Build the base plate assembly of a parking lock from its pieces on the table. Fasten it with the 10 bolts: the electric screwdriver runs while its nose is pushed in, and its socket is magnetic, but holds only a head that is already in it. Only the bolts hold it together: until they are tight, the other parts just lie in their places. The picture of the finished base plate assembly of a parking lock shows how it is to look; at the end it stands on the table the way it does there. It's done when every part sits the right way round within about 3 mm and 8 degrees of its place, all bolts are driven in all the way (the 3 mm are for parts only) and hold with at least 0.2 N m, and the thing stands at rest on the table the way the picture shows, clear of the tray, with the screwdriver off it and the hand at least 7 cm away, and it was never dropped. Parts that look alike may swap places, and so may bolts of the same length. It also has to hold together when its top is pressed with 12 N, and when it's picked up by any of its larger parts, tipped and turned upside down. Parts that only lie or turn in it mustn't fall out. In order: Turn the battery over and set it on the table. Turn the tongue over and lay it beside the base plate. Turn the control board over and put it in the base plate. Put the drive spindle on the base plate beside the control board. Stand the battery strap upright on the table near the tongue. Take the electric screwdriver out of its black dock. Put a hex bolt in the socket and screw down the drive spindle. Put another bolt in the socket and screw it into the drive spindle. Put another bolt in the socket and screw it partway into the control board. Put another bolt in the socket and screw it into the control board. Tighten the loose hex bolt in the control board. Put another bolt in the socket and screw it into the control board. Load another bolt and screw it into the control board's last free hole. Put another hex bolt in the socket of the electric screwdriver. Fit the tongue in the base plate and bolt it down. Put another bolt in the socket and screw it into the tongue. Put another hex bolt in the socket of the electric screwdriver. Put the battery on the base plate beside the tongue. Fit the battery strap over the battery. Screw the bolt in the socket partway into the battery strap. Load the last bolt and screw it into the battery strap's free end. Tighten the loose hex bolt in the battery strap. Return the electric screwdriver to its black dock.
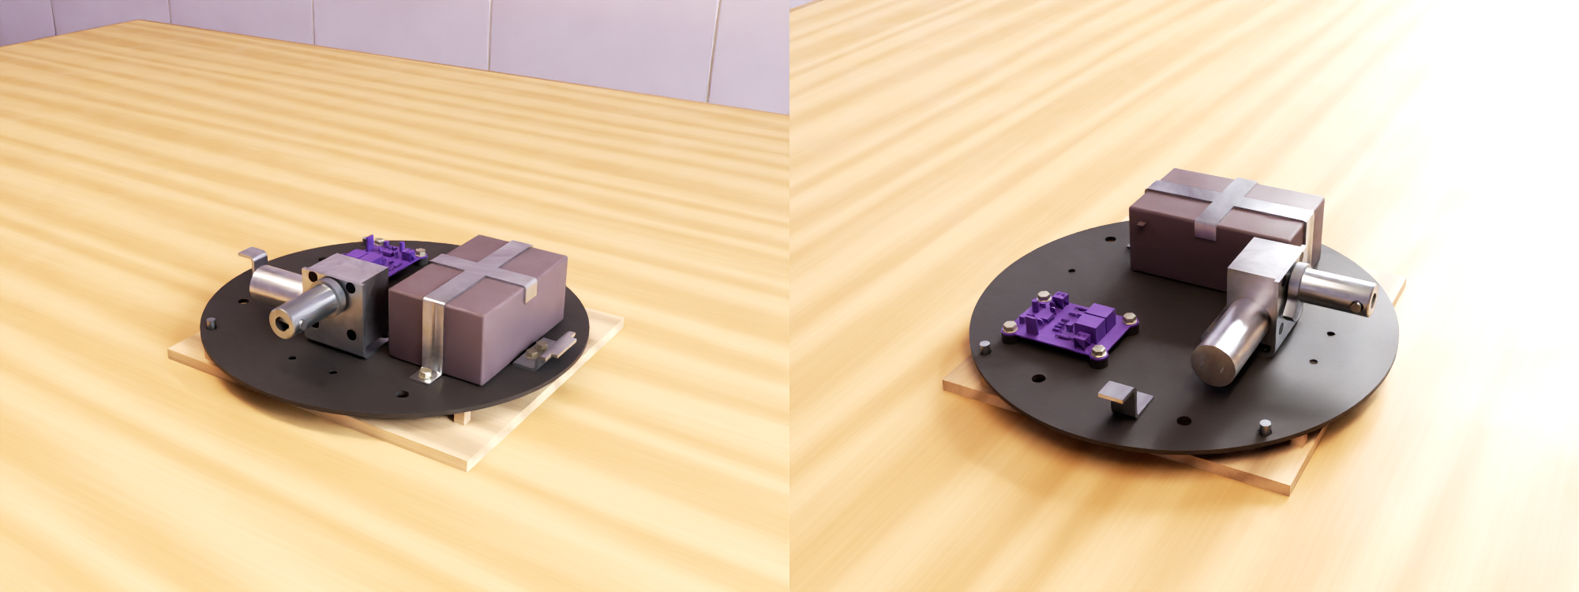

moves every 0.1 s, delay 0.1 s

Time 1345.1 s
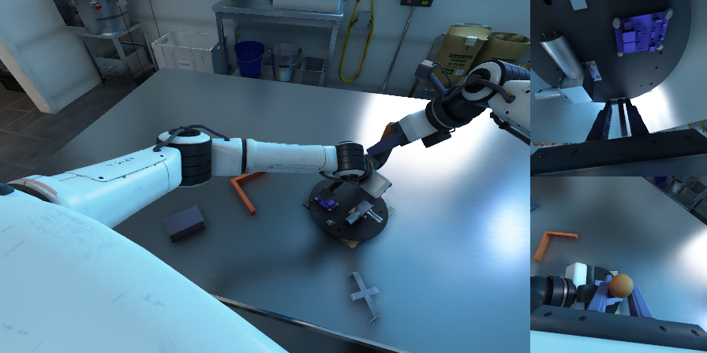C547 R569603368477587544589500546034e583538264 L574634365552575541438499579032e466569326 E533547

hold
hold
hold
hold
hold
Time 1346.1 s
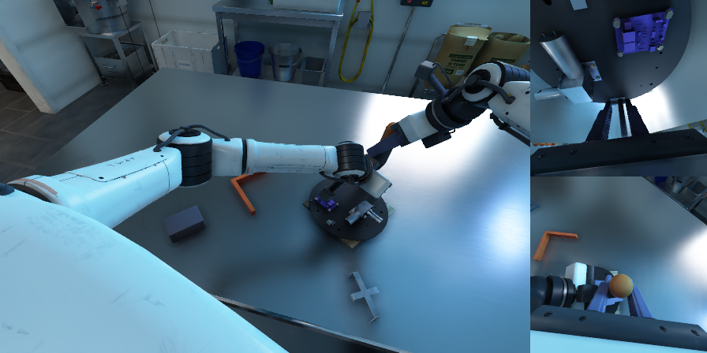C547 R569603368477587544589501546034e583538264 L574634365552575541438499579032e466569326 E533547

R500506500
L500501500
hold
hold
hold
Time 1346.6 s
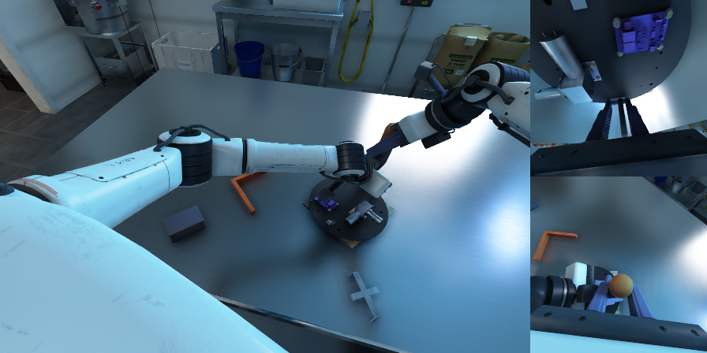C547 R569603368477587544589500546034e583538264 L574634365552575541438499579032e466569326 E533547

hold
R499506499
hold
R500505500
hold
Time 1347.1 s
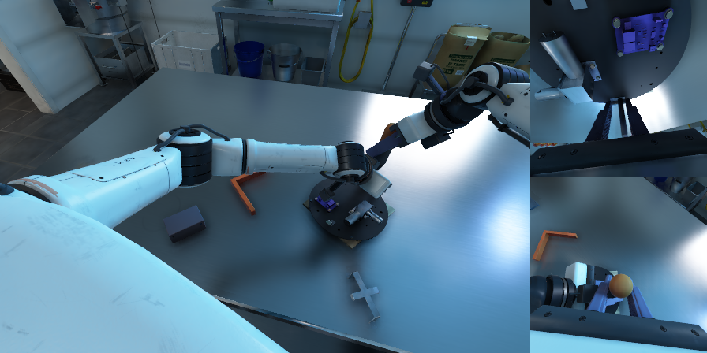C547 R568603368478587544589500546034e583538263 L574634365552575541438499579032e466569326 E533547

hold
hold
hold
hold
hold
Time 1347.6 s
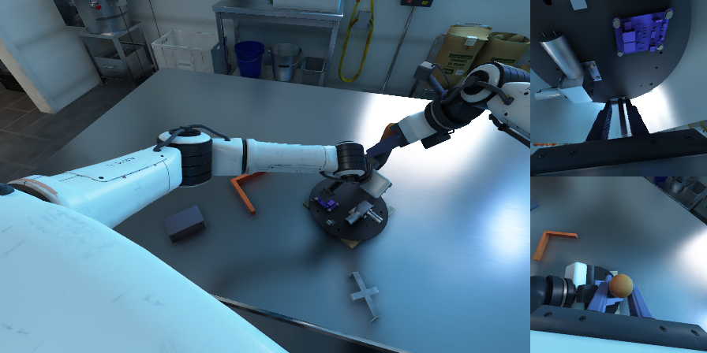C547 R569603368477587544589500546034e583538263 L574634365552575541438499579032e466569326 E533548

hold
R500505500
hold
hold
R500505500
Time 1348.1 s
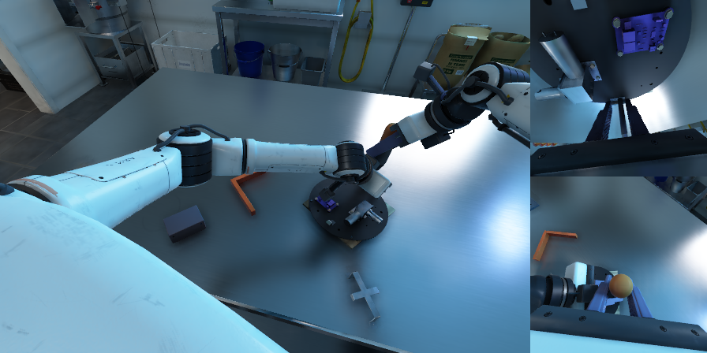C547 R569603368477587544589500546034e583538263 L574634365552575541438500579032e466569326 E533547

hold
R501505501
hold
hold
hold
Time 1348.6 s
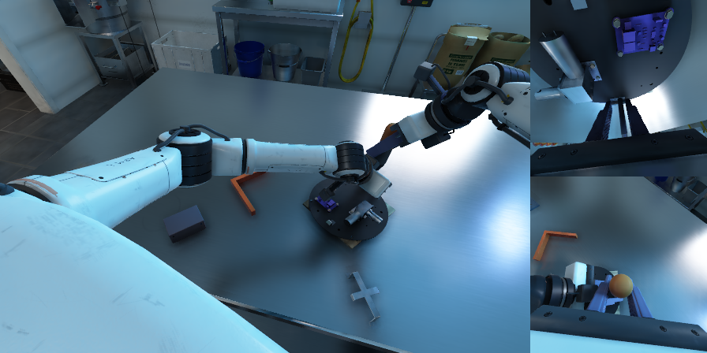C547 R569604368477587543589501546034e583538264 L574634365552575541438500579032e466569326 E533548

hold
hold
hold
hold
hold
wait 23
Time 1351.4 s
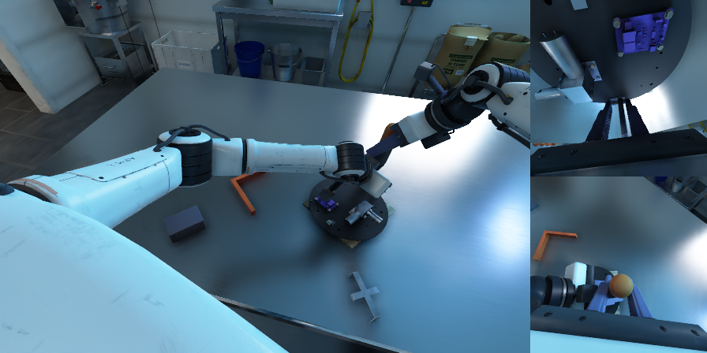C547 R569604368477587543589501546034e582538264 L574634365552575541438500579032e466569326 E533548

hold
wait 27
R500503500
R500501500
R500497500
R500492499
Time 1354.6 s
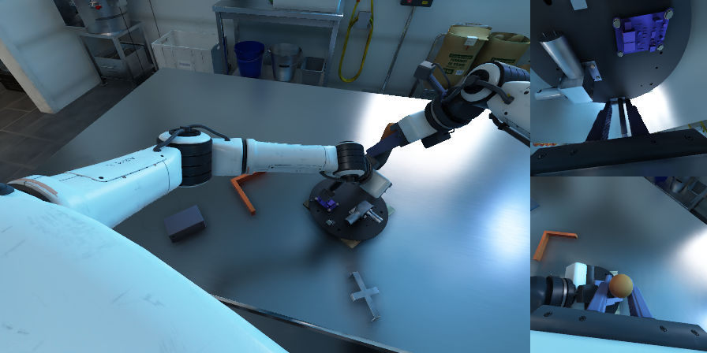C547 R569603368477587544589500546034e583538264 L574634365552575541438500579032e466569326 E533547

R500486499
R501479499 L499501500500500500515
R500475500
R500471501
R500466501 L500500500
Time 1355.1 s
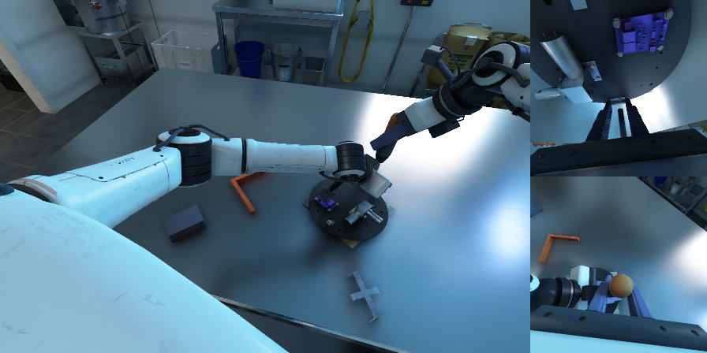C547 R569595367477587544589500546034e584533263 L574634365552575541438500579037e466569326 E533547

R500464500
R500464498 L500499498
R503467495 L499497498
R510475488 L496492498
R515485481 L494485496
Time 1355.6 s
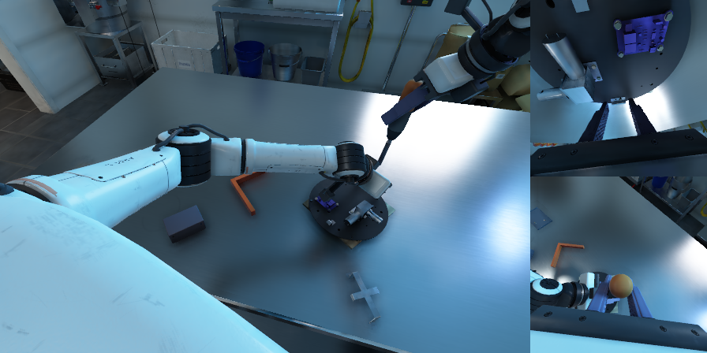C547 R569576367478587543589500546034e583524262 L574634364551575541438499579047e465569326 E533548

R520493474 L493478494
R524497469 L491475493499500500500e488495506
R525499468e533495469 L488477494497497499500
R524500467 L486482495495494497463
R519500466499497500500 L482487499491489495500
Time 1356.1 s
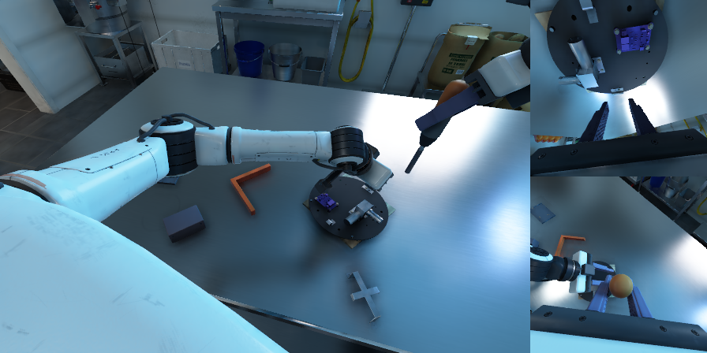C547 R582572351478587544589500546034e605519244 L568621361551576540436503577047e457566329 E533547

R511501463499495500500 L478492501487484493500
R501502459499493500500 L476496502484480491500
R492503455499490500500 L474499502483478491500
R485503453499488500500 L474500503483477491500
R481503451499487500500 L475500503483477491500
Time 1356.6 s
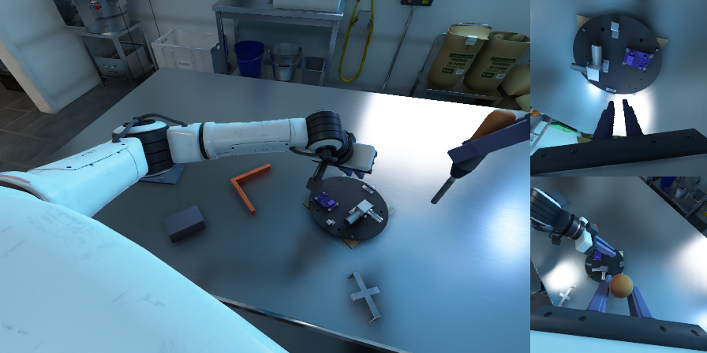C547 R585573331473587541584500555034e615520229 L557618361550578537418529550009e448568329 E533548

R480505451499486500500 L474500502483477491500
R481507451499486500500 L474501502483476491500
R481507451499487501500e509504468 L474501502483476492500
R481506452499487501500 L474501502483476492500
R483504456500488501500 L474501502484476492500
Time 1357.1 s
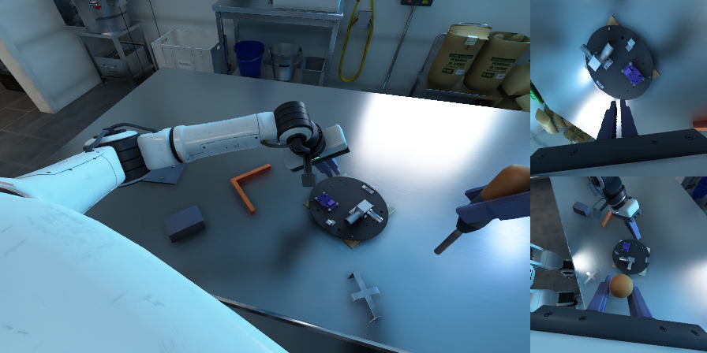C547 R575577303465588533568500574034e622522210 L543618362548581533415552496009e436571327 E533548

R485503463500489501500 L474501503484476492500
R489502475500492501500 L474501504484476493500
R493501486499495501500 L474501504484475493500
R497500493 L474500503484475493500
L473500502484475493500
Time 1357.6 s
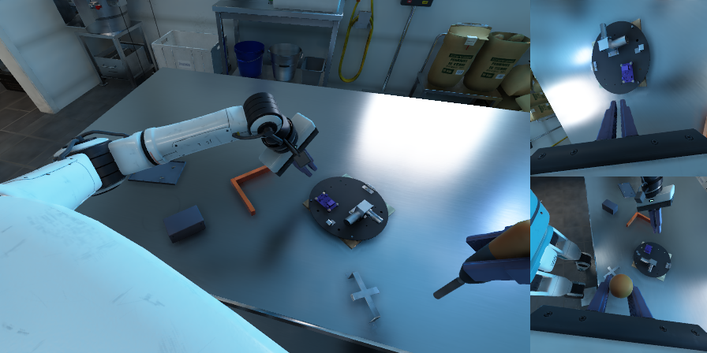C547 R568579286458587527554500584034e624525199 L528618364546584529438554443009e425573323 E533547

L473501502484475493500
L473501503484475494500
L474500504485475494500
L474500504485474494500e485501493
L473500504485474495500
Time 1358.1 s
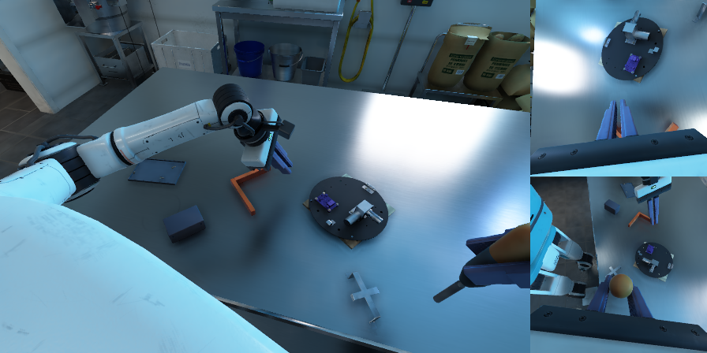C547 R568579286458587526554501584034e624525199 L514617366544586525482536408009e415572319 E533548

L472500503485474495500
L472500503485474495500
L472499502486474495500
L473499503486474496500
L473498503486474496500
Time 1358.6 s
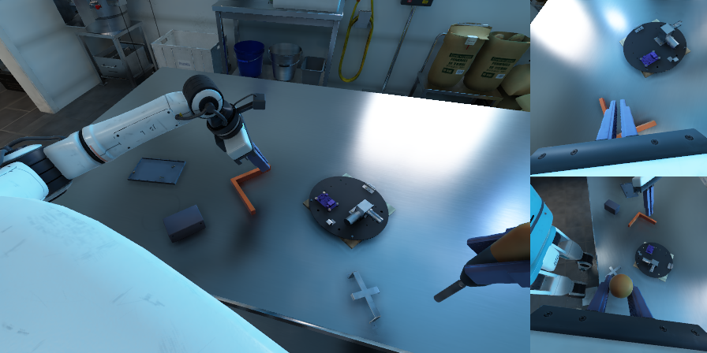C547 R568578286458587526554501584034e624525199 L498617368542588522533507406009e406570315 E533547

L473499503486473496500
R500499500 L474500502486473496500
L474500503486473496500
L473500504487473497500
L473501503487473497500
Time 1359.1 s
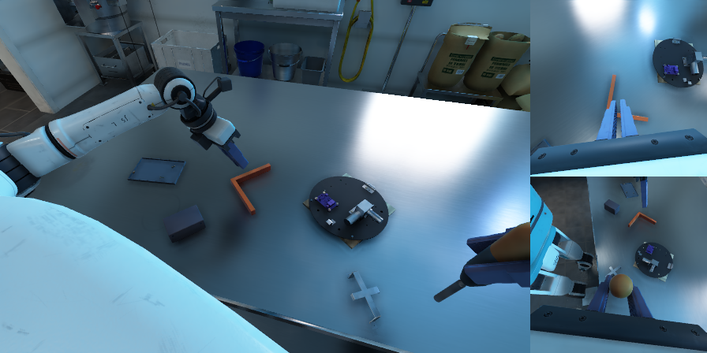C547 R568578286458587526554501584034e624525199 L481616371539590518578478442009e396564311 E533547

L473501502487473497500e489494493
L474500503487473498500
L475500503487473498500
L474499504488472498500
L473500503488472498500
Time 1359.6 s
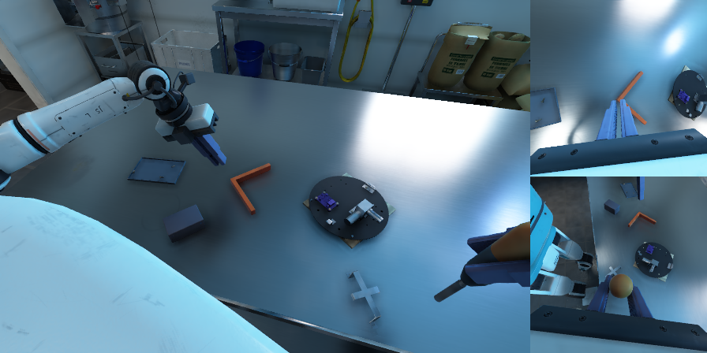C547 R568578286458587526554501584034e624525199 L467617372536592515593465490009e391561308 E533548

L473499502488473498500
L474498501488473499500
L474499502488472499500
L475500502488472499500
L474501502488472500500e496493497
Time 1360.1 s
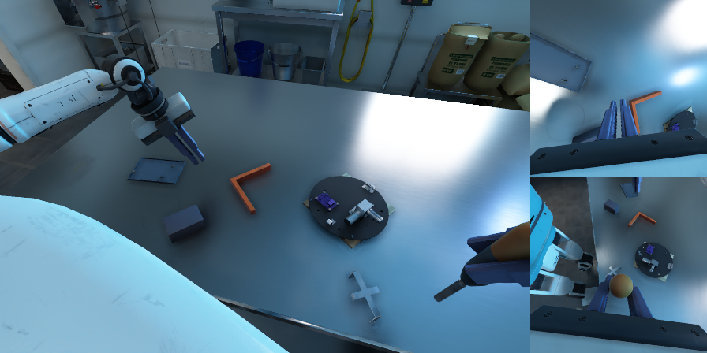C547 R568578286458587526554501584034e624525199 L452616373532594511581466548009e386553305 E533547

L473501503488472500500
L473501504489472500500
L473501504489472500500
L474499503489472501500
L475500502490472501500
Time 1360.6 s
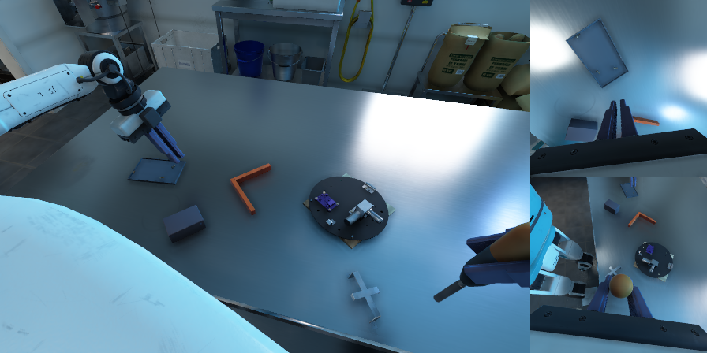C547 R568579286458587526554501584034e624525199 L437617375529596507542481589009e384549304 E533548

L476503503491474501500
L477508502492477501500
L483517501494483501500e501508499
L489525499496489501500
L494530499498495501500
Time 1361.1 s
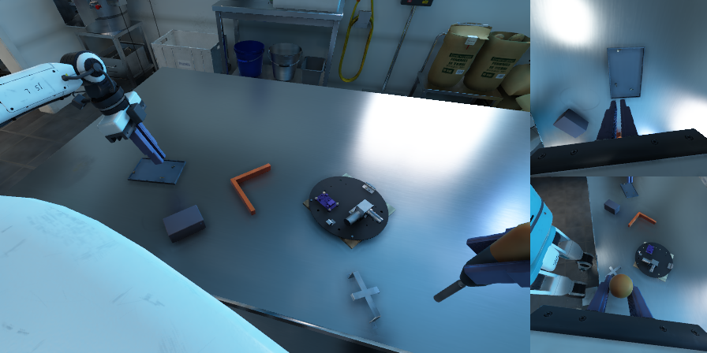C547 R568579286458587526554501584034e624525199 L424621375525597503498498600009e383548303 E533548

L498530500
L500522500500500500500
L501513500
hold
L500501500
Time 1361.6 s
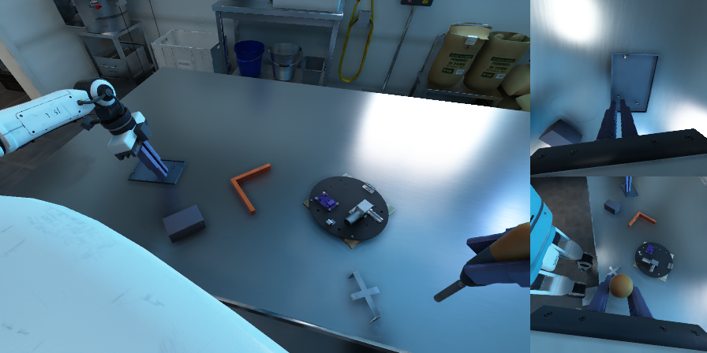C547 R568579286458587526554501584034e624525199 L423634375525597502493500600009e386556303 E533548

hold
hold
L500500500
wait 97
L500502501
L500505502
L501507501
L501507501
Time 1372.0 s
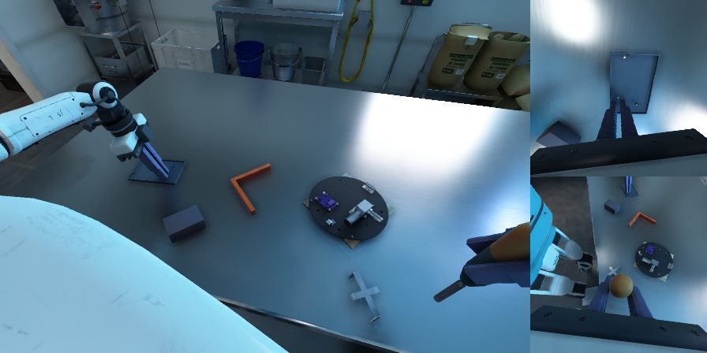C547 R568579286458587526554501584034e624525199 L423636376525597502493500600009e386557303 E533547

L500504500
L500501500
hold
L500500500500500500497
hold
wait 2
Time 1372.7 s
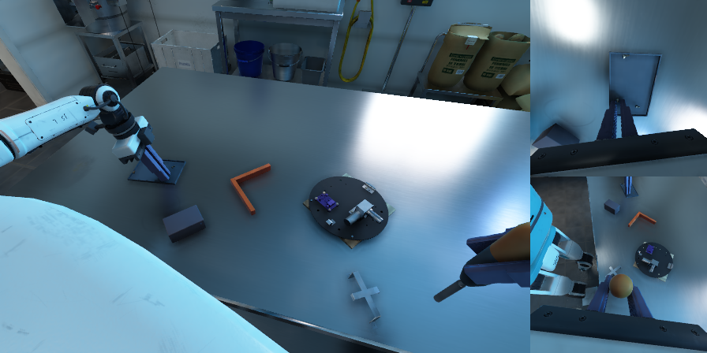C547 R568579286458587526554501584034e624525199 L423638376525597502493500600009e387558304 E533548

hold
hold
hold
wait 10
L500496500
L500491500
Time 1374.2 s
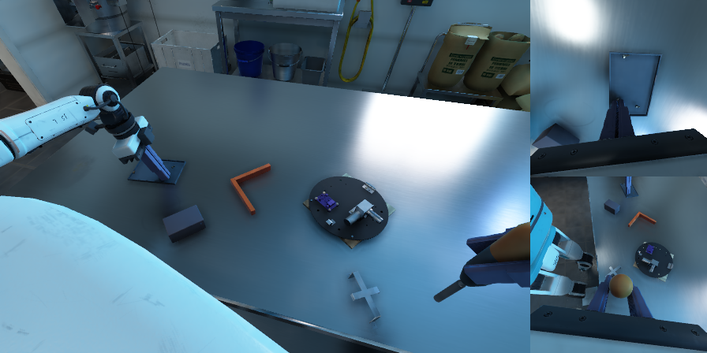C547 R568579286458587526554501584034e624525199 L423638376525597502493500600003e387558304 E533548

L500488500
L500488500
L500492500
hold
hold
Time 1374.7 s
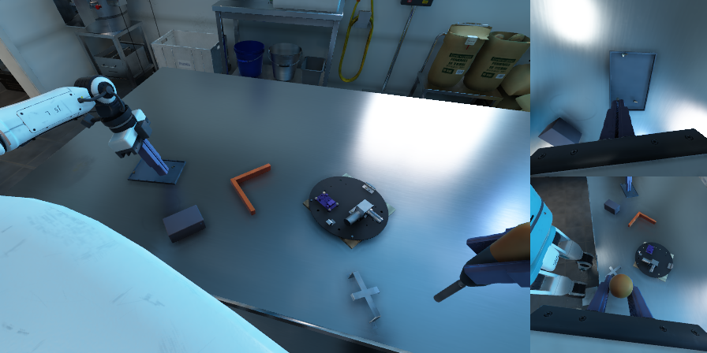C547 R568579286458587526554501584034e624525199 L423632376525597502493500600003e386555304 E533547

hold
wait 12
R499499501501500500500 L500498500
R498500502501500501500 L500494500
R496501504501500503500 L500490500500501500500
R493503506503499506500 L502486498501503500500
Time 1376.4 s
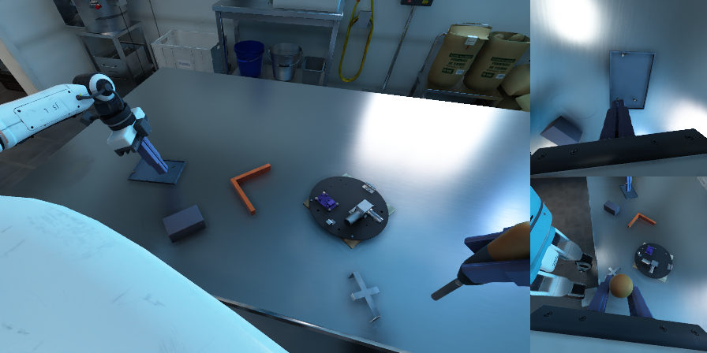C547 R567579286457586527554501584034e624525199 L423630376525597502493500600003e385554304 E533548

R491504509504499507500 L507484496502507499500e496491498
R490505510504499508500 L512486492502513497500
R488505511504499509500 L517490490503520496500
R488505513504499509500 L522494487505525495500
R489505513504499509500 L524497485507528495500
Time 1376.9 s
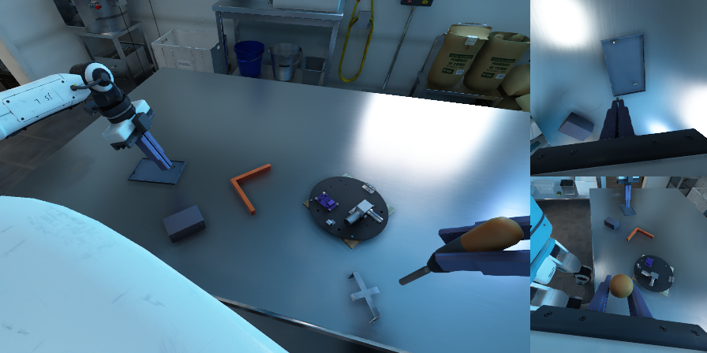C547 R561582292444576532552503585034e625531200 L430624372529596500518494598003e384551303 E533548

R490506513505499509500 L524498485507529494500
R490505512505499509500 L524499485507529493500e501511497
R489504512504500509500 L525500485508528493500
R489504512504500509500 L525500485509528493500
R490504512505499509500 L525499485509528492500
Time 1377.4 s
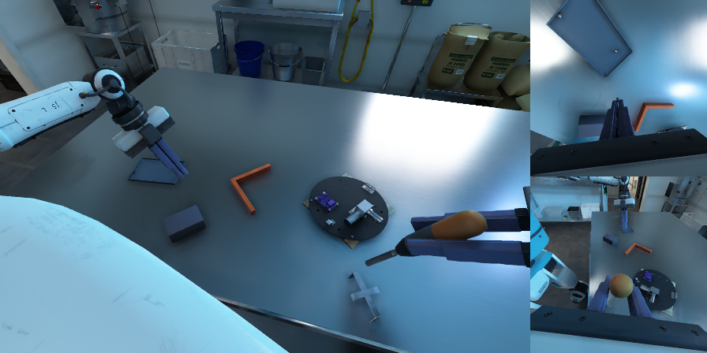C547 R555585299431562536550505587034e625538203 L444623364539592495566476572003e384554301 E533548

R490505512505499509500 L525498485509528492500
R489506512504499509500 L526498486510527492500
R490505513504499509500 L526499485511527492500
R489504512504499509500 L526499485511527491500
R489504512505499509500 L526499486511527491500
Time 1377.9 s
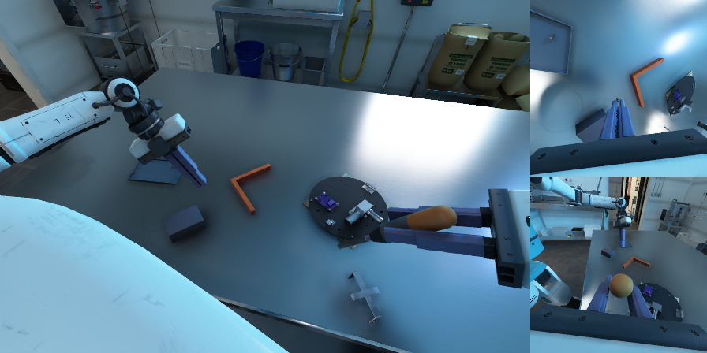C547 R548589307419544539547506588034e622551208 L461622356549587489587453517003e386561301 E533548

R490505511505499509500 L526500487512526491500e507517499
R491505511504500509500 L526500487513526490500
R491504510503500508500 L526499486513526489500
R491504508503500506500 L525499486513525490500
R493505506502500503500 L525499485514524489500
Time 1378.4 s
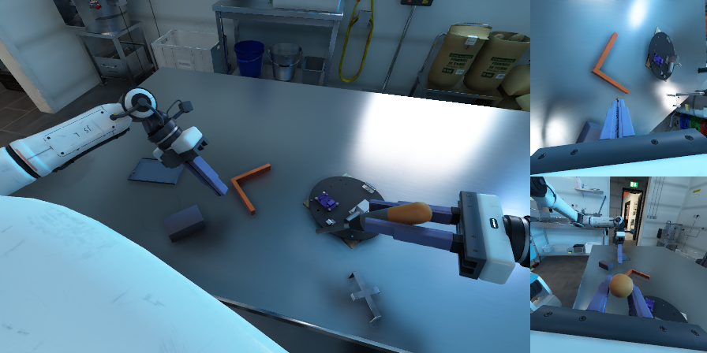C547 R543591313414529541545507589034e619560212 L474622349556581483574442467003e389567301 E533547

R494505504501500502500 L525499485515524489500
R494504502 L525499484515524489500
R494505501 L525499485515523488500
R494505501 L525499485516523488500
R494504502 L525500485516523488500
